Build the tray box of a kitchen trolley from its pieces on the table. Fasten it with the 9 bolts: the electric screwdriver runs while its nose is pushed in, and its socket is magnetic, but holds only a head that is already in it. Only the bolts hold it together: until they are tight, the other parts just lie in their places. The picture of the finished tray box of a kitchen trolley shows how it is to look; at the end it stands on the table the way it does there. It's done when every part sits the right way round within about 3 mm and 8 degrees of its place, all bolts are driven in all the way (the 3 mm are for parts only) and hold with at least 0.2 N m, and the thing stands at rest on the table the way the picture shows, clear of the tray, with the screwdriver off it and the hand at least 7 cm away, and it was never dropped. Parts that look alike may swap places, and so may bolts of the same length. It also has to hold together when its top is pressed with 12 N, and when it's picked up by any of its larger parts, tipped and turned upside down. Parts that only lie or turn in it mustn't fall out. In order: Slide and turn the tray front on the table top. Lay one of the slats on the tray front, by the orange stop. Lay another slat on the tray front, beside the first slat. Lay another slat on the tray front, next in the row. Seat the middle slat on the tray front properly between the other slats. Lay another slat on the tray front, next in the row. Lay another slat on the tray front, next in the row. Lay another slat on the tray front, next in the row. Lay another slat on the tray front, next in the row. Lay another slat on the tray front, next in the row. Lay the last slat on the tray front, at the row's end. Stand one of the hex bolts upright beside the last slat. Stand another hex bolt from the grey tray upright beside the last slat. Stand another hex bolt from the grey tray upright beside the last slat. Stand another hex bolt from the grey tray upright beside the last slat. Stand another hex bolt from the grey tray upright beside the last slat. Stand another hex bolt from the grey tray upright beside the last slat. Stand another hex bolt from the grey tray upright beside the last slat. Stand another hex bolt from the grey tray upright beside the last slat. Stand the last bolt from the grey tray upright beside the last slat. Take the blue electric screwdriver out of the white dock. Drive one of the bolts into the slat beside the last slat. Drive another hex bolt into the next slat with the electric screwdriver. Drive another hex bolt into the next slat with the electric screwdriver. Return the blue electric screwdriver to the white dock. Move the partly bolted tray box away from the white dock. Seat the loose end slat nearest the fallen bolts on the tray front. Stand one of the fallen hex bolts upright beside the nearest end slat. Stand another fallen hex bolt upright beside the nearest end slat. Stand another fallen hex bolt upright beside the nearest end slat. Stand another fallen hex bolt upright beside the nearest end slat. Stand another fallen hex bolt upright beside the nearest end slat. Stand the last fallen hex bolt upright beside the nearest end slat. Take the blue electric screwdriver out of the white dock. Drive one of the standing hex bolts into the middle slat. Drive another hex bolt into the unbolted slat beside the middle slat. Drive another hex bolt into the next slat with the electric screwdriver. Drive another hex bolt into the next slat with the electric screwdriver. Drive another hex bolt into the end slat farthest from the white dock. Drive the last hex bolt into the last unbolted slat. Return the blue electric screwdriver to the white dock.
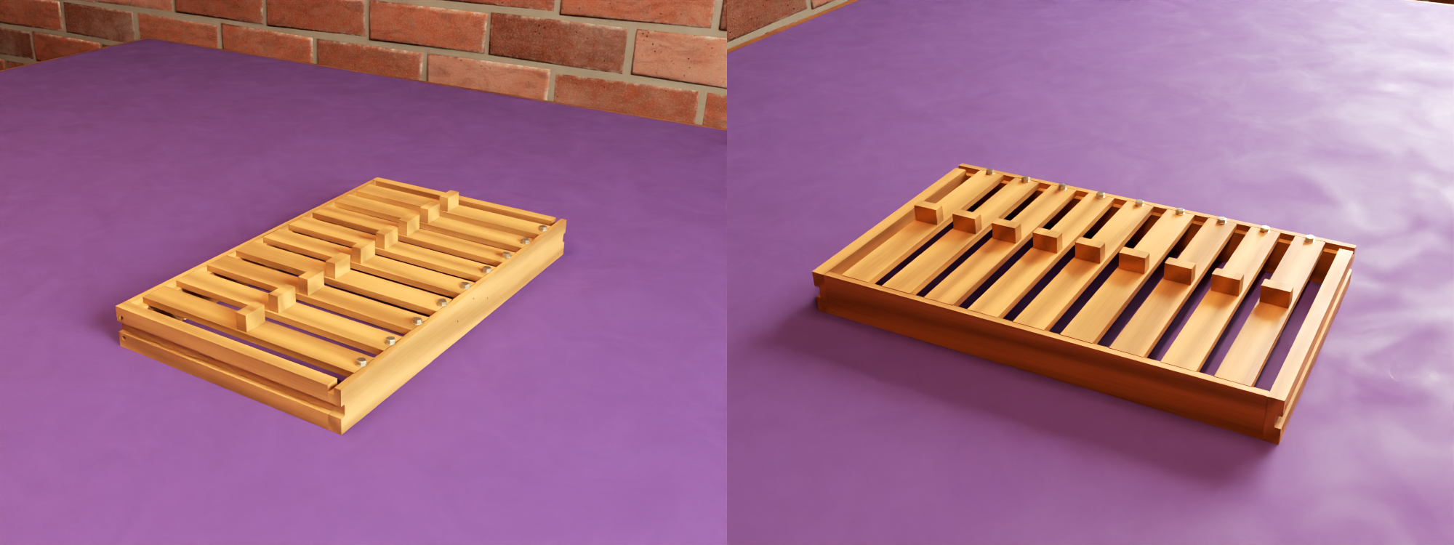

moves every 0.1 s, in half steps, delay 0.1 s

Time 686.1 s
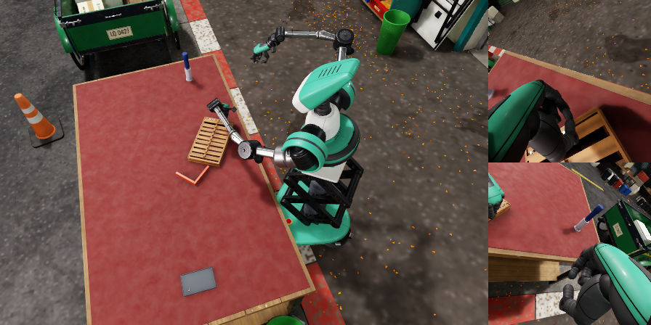C555 R519830648500600500402500521002t518534606i518559608m506543574r490540566l479539559e626782633 L469882588502600492475493403000t518461606i519449608m506457571r490459563l479460557e504839500

L500508500
hold
hold
hold
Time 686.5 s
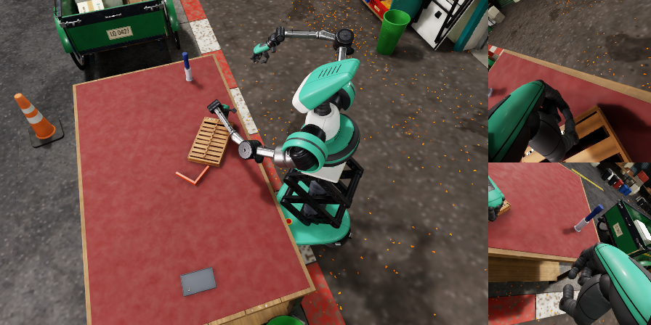C555 R519830648500600500402500521002t518534606i518559608m506543574r490540566l479539559e626782633 L469884588502600493475493403000t518461606i519449608m506457571r490459563l479460557e505839500

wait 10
L500502500
L502506499502502499500
L502508499
L499512498
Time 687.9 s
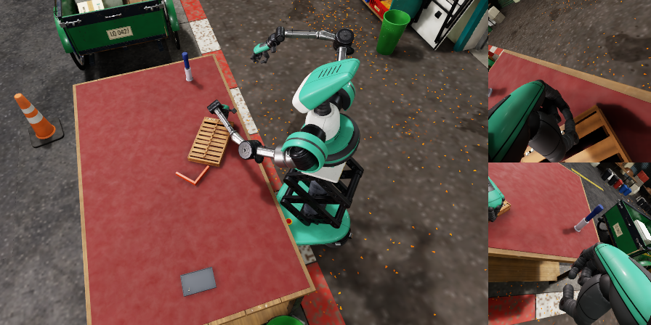C555 R519830648500600500402500521002t518534606i518559608m506543574r490540566l479539559e626782633 L469885588502600493475494403000t518461606i519449608m506457571r490459563l479460557e505839500

L500512500
L502510499
L502506499
hold
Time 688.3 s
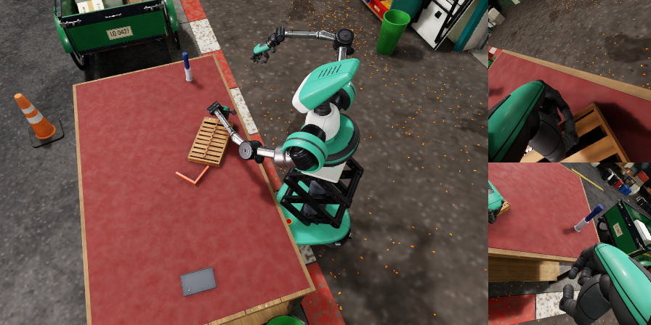C555 R519830648500600500402500521002t518534606i518559608m506543574r490540566l479539559e626782633 L469887588502600493474494404000t518461606i519449608m506457571r490459563l479460557e505840500

hold
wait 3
L500500500
L500502500
L500502500
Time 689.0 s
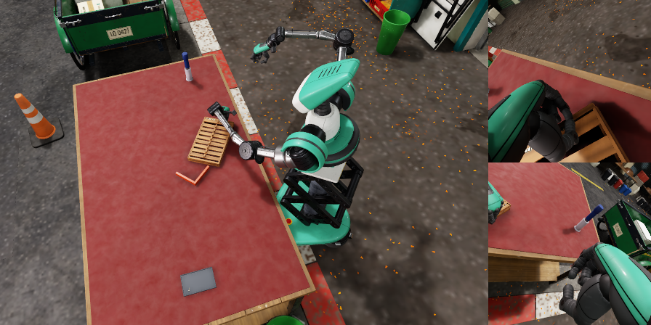C555 R519830648500600500402500521002t518534606i518559608m506543574r490540566l479539559e626782633 L469888588502600493474494404000t518461606i519449608m506457571r490459563l479460557e506840500

L500502500
L500502500
hold
L500502500
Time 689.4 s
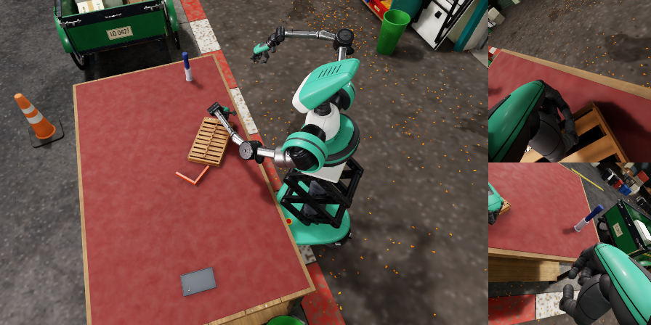C555 R519830648500600500402500521002t518534606i518559608m506543574r490540566l479539559e626782633 L469888588502600493474494404000t518461606i519449608m506457571r490459563l479460557e506840500

hold
L501502497
hold
L500502500
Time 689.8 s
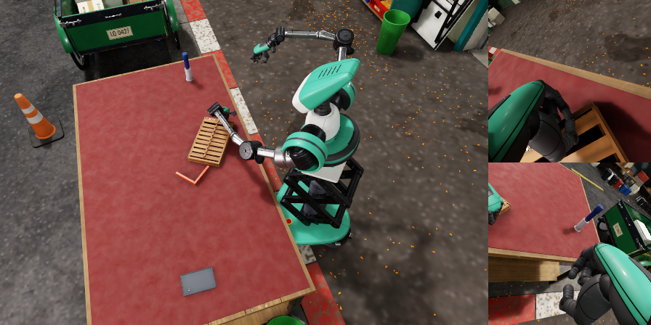C555 R519830648500600500402500521002t518534606i518559608m506543574r490540566l479539559e626782633 L469889588502600493474494404000t518461606i519449608m506457571r490459563l479460557e506841500

L500502500502500499500
L500500500500500500500
hold
hold
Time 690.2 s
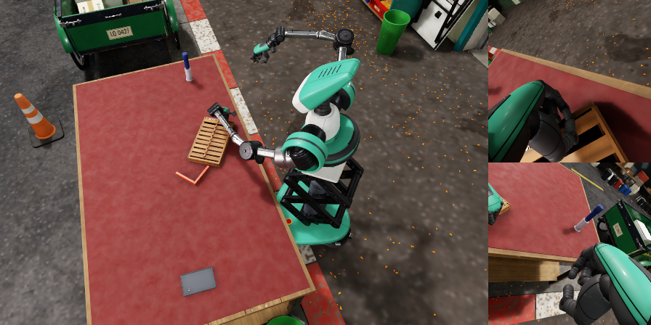C555 R519830648500600500402500521002t518534606i518559608m506543574r490540566l479539559e626782633 L469889588502600494474494404000t518461606i519449608m506457571r490459563l479460557e506841500

hold
hold
hold
Li500501500
hold
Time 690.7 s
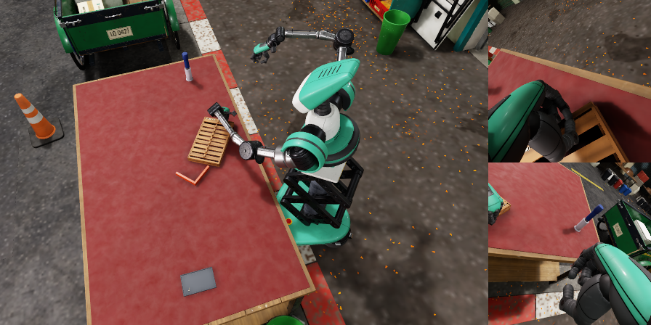C555 R519830648500600500402500521002t518534606i518559608m506543574r490540566l479539559e626782633 L469889588502600493474494404000t518461606i519449608m506457571r490459563l479460557e506841500

Li500501500
Lt500501500i500499500
Lt500502500i500498500
L500500500502502499500t500503500i500497500
